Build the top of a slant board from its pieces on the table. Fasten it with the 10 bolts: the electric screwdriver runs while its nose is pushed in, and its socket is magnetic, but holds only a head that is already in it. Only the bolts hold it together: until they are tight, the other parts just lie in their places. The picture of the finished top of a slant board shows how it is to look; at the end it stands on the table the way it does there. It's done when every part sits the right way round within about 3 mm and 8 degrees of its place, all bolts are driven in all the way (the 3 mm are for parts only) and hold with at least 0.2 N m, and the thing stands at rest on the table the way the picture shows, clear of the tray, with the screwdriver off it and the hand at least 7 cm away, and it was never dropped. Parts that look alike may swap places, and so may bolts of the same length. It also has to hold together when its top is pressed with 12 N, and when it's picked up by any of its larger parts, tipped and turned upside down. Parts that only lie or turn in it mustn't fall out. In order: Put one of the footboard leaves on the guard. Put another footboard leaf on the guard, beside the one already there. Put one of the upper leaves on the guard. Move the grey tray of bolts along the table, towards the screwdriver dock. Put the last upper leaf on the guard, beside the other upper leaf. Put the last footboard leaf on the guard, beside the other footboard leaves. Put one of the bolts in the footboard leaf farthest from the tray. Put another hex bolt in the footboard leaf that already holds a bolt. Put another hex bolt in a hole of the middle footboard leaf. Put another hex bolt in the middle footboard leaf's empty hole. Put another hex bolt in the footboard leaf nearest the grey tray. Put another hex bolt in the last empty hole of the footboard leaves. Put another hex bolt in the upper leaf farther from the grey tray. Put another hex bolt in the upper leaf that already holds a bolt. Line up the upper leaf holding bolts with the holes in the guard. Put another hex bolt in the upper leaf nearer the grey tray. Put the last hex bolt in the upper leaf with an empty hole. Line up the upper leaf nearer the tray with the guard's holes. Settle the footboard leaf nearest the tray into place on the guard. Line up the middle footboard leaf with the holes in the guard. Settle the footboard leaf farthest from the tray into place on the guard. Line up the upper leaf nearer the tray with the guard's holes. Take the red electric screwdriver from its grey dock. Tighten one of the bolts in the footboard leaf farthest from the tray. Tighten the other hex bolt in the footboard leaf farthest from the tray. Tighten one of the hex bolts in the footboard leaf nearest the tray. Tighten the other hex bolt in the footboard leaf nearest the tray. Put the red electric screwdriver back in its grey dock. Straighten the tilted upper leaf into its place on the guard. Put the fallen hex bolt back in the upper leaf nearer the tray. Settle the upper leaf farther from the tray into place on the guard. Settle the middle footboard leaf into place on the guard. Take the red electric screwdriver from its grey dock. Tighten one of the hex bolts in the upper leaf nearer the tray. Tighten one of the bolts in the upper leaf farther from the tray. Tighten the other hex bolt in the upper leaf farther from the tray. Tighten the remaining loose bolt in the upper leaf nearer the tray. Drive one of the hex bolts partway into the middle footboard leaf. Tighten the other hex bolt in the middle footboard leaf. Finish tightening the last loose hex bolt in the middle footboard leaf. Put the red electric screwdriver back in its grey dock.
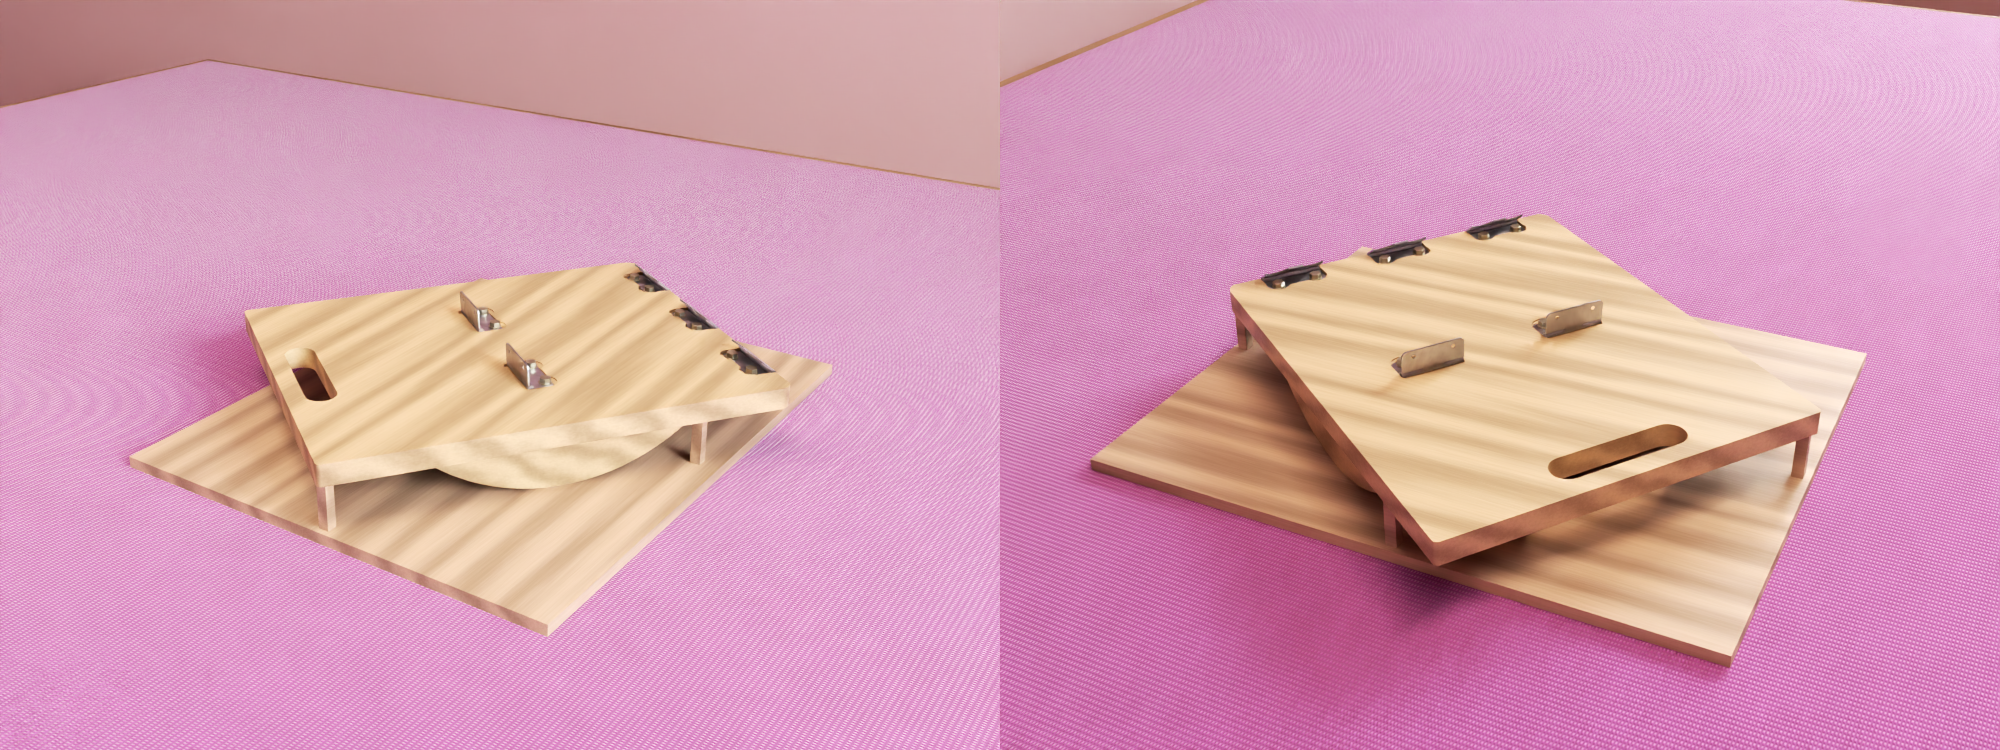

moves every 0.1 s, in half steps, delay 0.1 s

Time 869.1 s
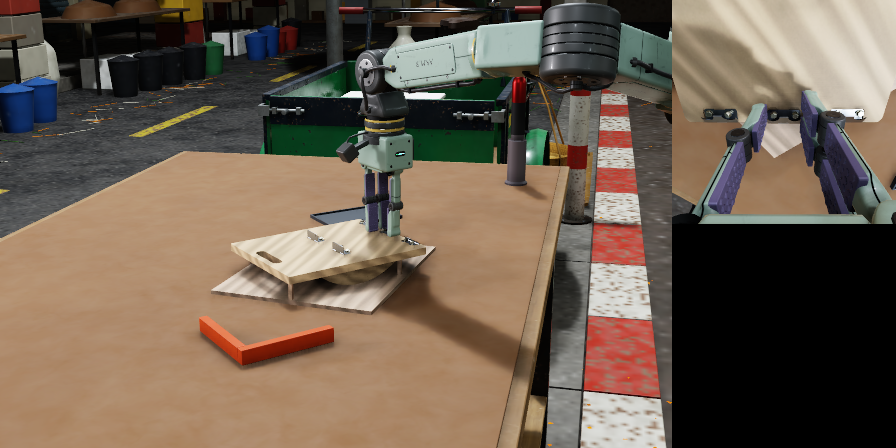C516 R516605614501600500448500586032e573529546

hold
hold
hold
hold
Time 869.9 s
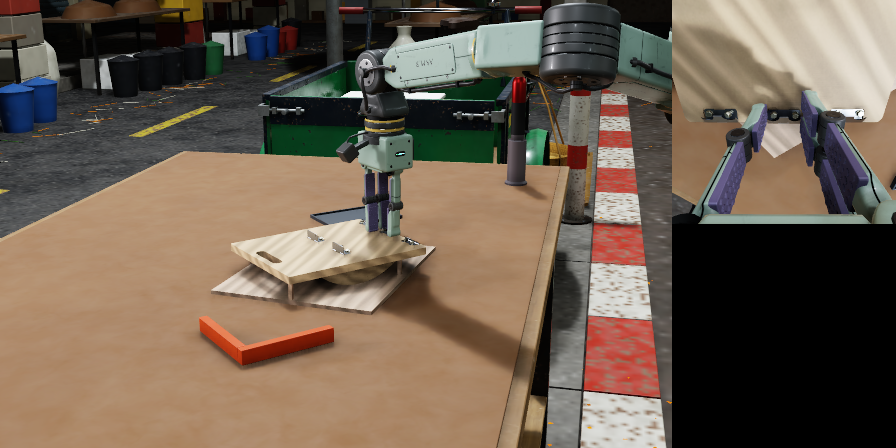C516 R516605614501600500448500586032e573529546

hold
hold
hold
hold
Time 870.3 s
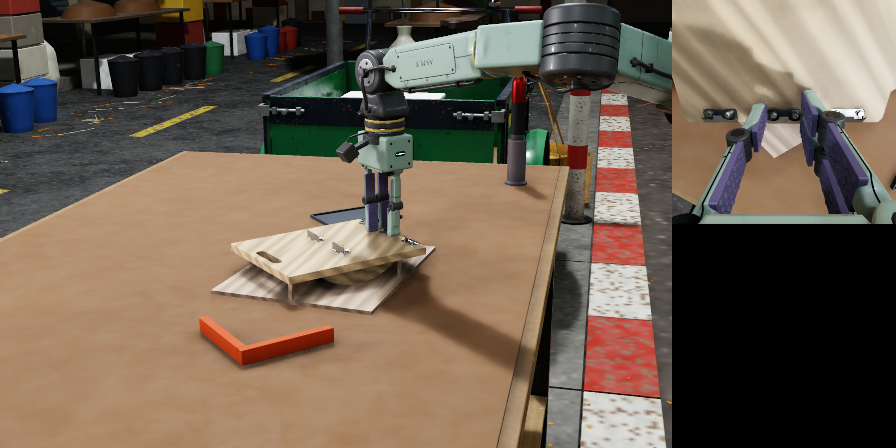C516 R516605614501600500448500586032e573529546

hold
hold
hold
hold
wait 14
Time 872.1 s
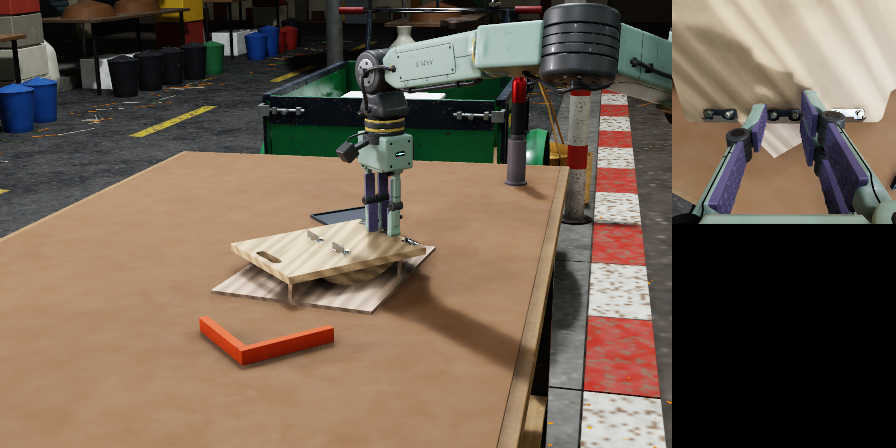C516 R516605614501600500448500586032e573529546

hold
hold
hold
hold
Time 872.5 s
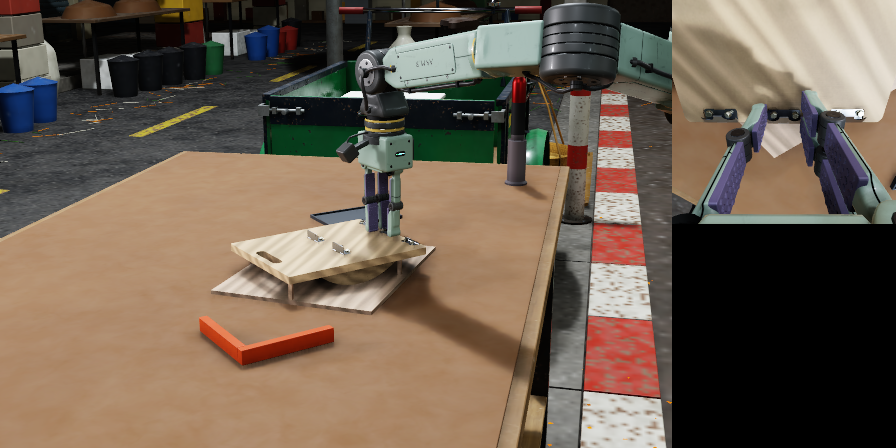C516 R516605614501600500448500586032e573529546

hold
hold
R500500500497500503500
hold
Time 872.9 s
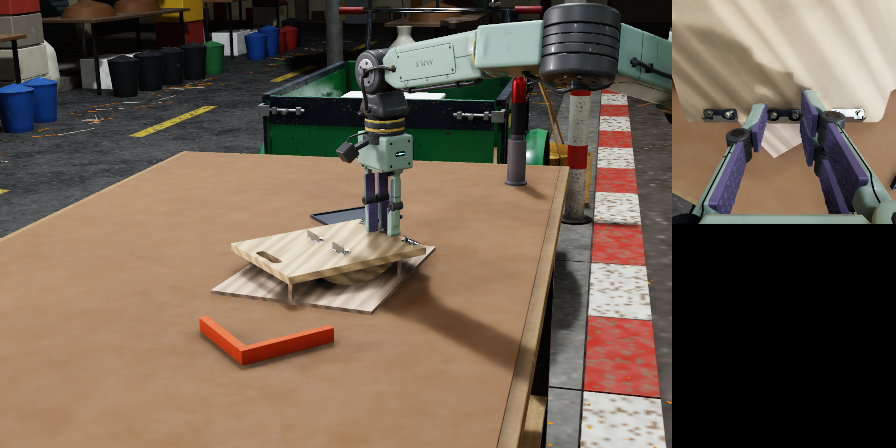C516 R516605614501600500448500586032e573529546

hold
hold
hold
hold
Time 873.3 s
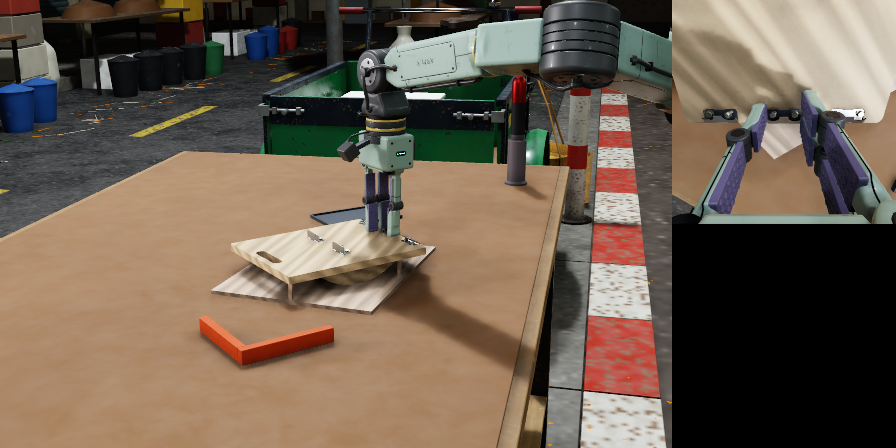C516 R516605614500600499448501586032e573528546

hold
hold
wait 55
R500500500499500501514
R500500500499500501507
